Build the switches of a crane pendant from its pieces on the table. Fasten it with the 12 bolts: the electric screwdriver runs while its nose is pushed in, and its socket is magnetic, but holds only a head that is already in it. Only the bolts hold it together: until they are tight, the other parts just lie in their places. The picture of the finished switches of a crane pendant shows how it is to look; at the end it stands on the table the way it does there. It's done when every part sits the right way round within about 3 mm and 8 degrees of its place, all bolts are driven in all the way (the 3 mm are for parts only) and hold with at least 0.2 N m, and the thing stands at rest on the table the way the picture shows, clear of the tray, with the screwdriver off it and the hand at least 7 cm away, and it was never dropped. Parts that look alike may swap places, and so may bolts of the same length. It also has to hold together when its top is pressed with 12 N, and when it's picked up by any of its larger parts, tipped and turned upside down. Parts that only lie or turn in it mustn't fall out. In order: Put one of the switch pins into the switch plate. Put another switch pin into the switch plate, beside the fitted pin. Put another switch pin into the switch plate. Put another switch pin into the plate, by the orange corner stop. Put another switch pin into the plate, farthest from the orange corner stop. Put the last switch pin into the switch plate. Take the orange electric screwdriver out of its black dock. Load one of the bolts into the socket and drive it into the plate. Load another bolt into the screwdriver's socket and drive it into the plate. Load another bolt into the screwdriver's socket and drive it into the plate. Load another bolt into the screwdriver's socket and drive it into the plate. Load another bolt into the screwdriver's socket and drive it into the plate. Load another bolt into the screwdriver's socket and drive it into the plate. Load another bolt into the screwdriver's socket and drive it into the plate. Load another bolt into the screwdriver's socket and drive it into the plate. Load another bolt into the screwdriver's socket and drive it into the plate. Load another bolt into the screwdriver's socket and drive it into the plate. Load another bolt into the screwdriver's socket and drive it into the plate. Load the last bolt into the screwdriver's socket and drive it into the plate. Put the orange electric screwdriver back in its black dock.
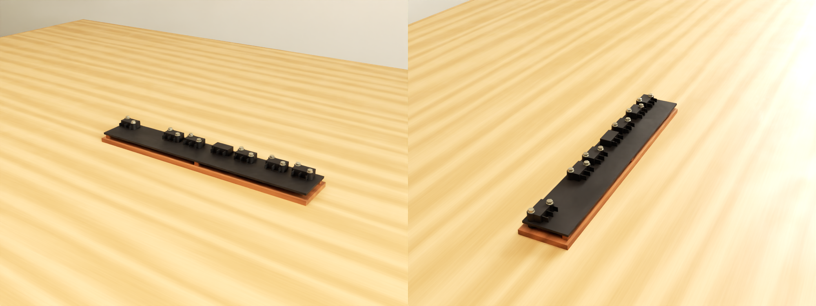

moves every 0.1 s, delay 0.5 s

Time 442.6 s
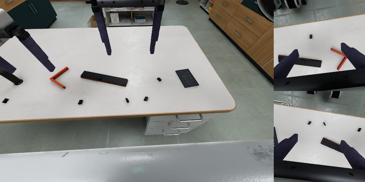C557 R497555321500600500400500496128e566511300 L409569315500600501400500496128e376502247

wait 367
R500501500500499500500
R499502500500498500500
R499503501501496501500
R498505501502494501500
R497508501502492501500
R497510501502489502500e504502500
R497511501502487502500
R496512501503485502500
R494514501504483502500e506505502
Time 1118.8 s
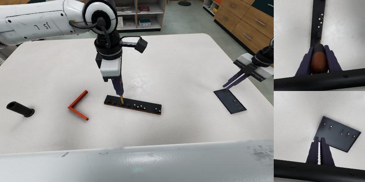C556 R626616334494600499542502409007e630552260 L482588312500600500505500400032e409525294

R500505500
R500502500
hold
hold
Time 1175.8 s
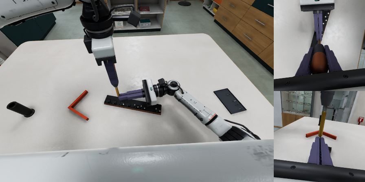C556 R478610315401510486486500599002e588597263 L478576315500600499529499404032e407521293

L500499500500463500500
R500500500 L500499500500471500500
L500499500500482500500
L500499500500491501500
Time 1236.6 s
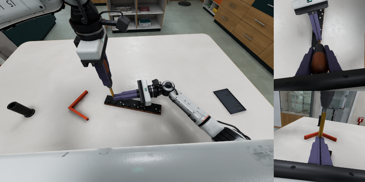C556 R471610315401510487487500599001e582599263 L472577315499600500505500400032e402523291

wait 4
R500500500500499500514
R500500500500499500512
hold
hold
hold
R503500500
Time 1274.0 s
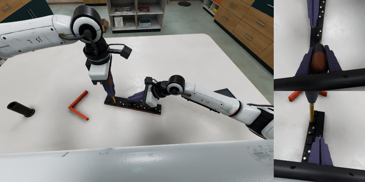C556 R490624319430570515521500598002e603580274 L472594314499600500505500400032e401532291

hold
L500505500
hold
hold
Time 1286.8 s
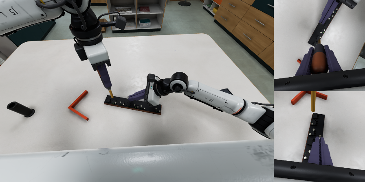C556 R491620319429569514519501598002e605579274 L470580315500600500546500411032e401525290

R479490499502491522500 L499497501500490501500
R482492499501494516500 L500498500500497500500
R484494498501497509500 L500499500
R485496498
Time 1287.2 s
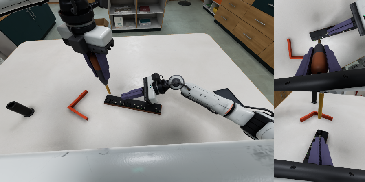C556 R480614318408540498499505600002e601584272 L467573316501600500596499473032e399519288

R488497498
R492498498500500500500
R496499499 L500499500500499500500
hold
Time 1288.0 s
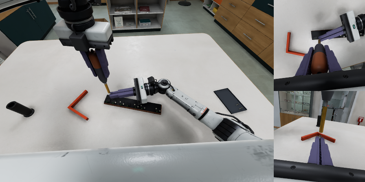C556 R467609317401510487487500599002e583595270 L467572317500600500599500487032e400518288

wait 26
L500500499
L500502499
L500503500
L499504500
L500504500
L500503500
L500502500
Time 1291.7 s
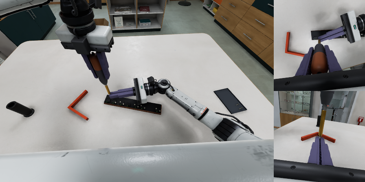C556 R467609317401510487487500599002e583595270 L467575317500600500599500488032e399519288

R500500499 L501499499500543500500
L501499499500550500500
L500499499500552499500e499502500
L500499499500550499500
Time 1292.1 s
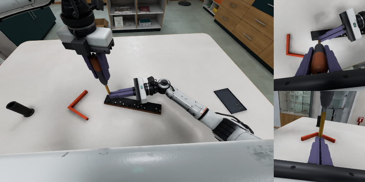C556 R467609317401510487487500599002e583595270 L467575317500600500598500478032e399520288

L500499499500545500500
L500499500500533500500
L500499500500519500500
L500500500500508500500
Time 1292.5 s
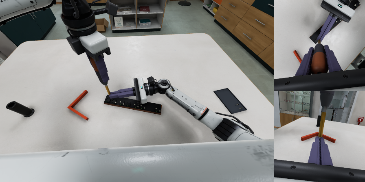C556 R467609317401510487487500599001e583595270 L467576317500600500563500422032e399522289

hold
hold
hold
hold
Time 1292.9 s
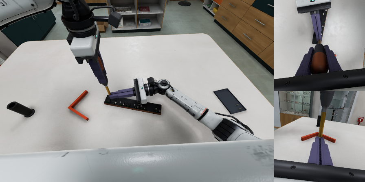C556 R467610317401510487487501599002e583595270 L467576317500600500513500401032e399524289

hold
hold
hold
hold
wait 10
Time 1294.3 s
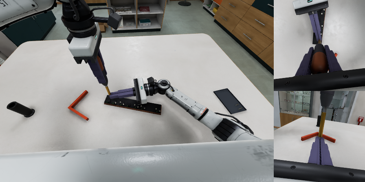C556 R467610317401511487487500599001e583595270 L467576317500600500506500400032e399524289

hold
hold
hold
hold
L500500500500501500500
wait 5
R500500500500499500515
R500500500500499500512
hold
hold
hold
R503500501
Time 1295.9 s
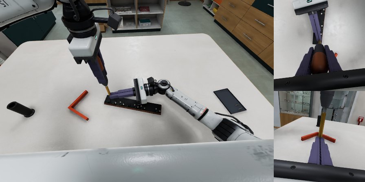C556 R467610317401511487487501599001e583595270 L467577317500600500505500400032e399524289

R508499501
R516498502
R522498502499500499500
R528499501495501497500 L501500500
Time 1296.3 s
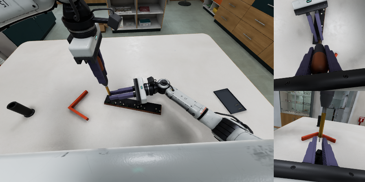C556 R467610317402511486486500599016e582595270 L467577317500600500505500400032e399524289

R533501501489502493500 L501503500
R540502500483503488500 L501510500
R546503500478505485500 L500518500
R549504499476507484500 L500521500
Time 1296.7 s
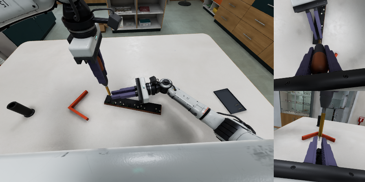C556 R470610318402511486486501599013e585595270 L467577317500600500505500400032e399524289

R550503498475508483500 L500520501
R552503497475509483500 L500514501
R553504496476510483496 L500507500
R553503497477512483500 L500502500
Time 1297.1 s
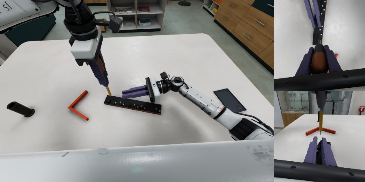C556 R482610318402517487489513599013e597589268 L467578317500600500505500400032e399526289

R552503498478513483500
R552503499478515483506
R552504499479516483500
R552503499480517483500
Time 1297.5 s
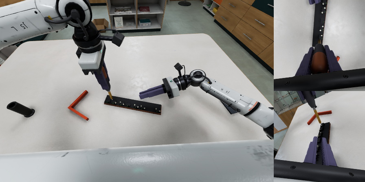C556 R507612317409539488512552585013e614576266 L467588317500600500505500400032e399530289

R552502499481518484500
R553502498482520484500
R554503498483521483500
R554502499484521483500
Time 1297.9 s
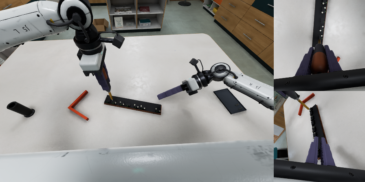C556 R531613317419558489543570557008e626562261 L467589317500600500505500400032e399530289

R554501499485522484500
R554501498487523484500
R554502498488524484500
R554503499490525484500
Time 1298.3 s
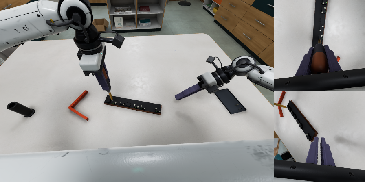C556 R554614316433574491571567520008e632551255 L467589317500600500505500400032e399530289

R554503499491525485500
R554502498492526485500
R554502498494527485500
R555501497495527485500
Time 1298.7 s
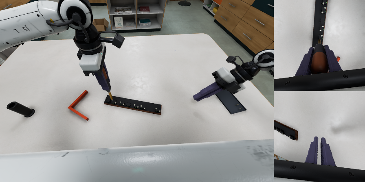C556 R578615315451587493586547479009e635543250 L467589317500600500505500400032e399530289

R555501496496527485500
R552502497498526486500
R548503499499524487500
R535507499500518490500
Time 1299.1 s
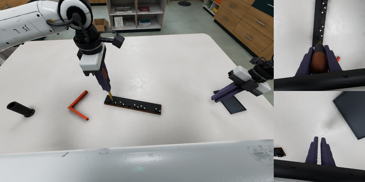C556 R602616314469595496578522441009e637538245 L467589317500600500505500400032e399530289

R521512499500511494500
R510516500500505497500
R502517500
R500513500
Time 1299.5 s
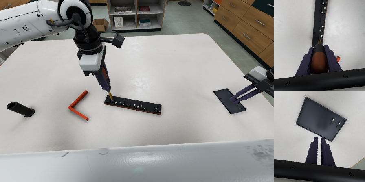C556 R626616313490599499550504413009e638534240 L467589317500600500505500400032e399530289

R500507500
hold
R499501500
hold
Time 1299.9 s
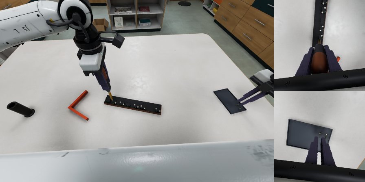C556 R637621313499600499532500405009e638535241 L467589317500600500505500400032e399530289

R500500500
hold
hold
hold
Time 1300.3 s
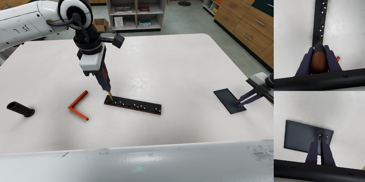C556 R637625313500600499532500405009e638536241 L467589317500600500505500400032e399530289

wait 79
L500500500
L501501500
hold
L500500500
L500500499
L500500499
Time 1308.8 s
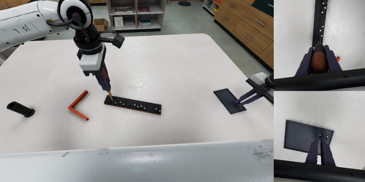C556 R637625313500600500532500405009e638536241 L467589317500600500505500400032e399530289

hold
hold
L500500500
hold
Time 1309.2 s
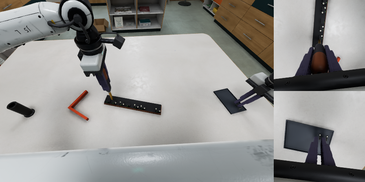C556 R637625313500600500532500405009e638536241 L468589317500600500505500400032e399531289

hold
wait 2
L500500500
hold
hold
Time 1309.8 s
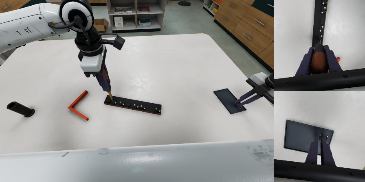C556 R637625313500600500532500405009e638536241 L468590317500600500505500400032e399531289

hold
L500500499
L500501499
hold
hold
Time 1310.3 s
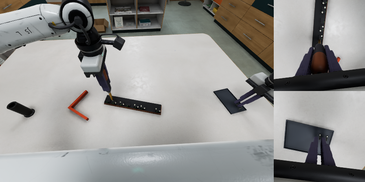C556 R637625313500600500532500405009e638536241 L467590317500600500505500400032e399531289

L500499500
hold
hold
hold
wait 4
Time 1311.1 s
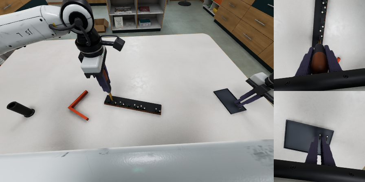C556 R637625313500600500532500405009e638536241 L467591317500600500505500400032e399531289

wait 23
R500502499500499500500
R500504499
R500506499500499500500
R500507500500498500500
R500506500
R500505500
R500504500
R499503500
hold
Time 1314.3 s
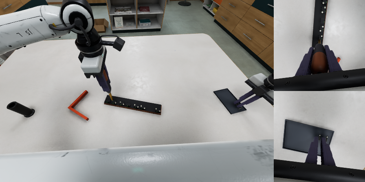C556 R637626313500600499533500406009e638536242 L467591317500600500505500400032e399531289

hold
R500501500500500500491
hold
hold
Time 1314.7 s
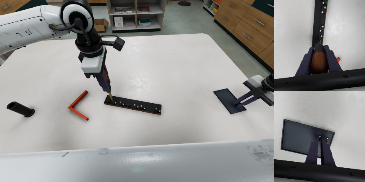C556 R637629313500600499535500406009e638537242 L467591317500600500505500400032e399531289

hold
hold
hold
hold
hold
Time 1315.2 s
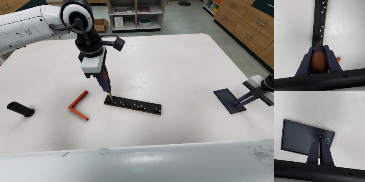C556 R637629313500600500535500406006e638537242 L467591317500600500505500400032e399531289

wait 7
R500499500
R500497501
R500492501
R499486500
R493485499501497501500
R483489499501491503500
R471494501501484505500
R459497502502479506500
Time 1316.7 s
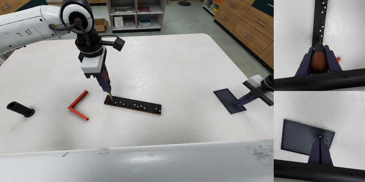C556 R637629313500600499535500406002e638537242 L467591317500600500505500400032e399531289

R451498502503475507500
R448497502504474508500
R448497503505474508500
R448498503506474508500
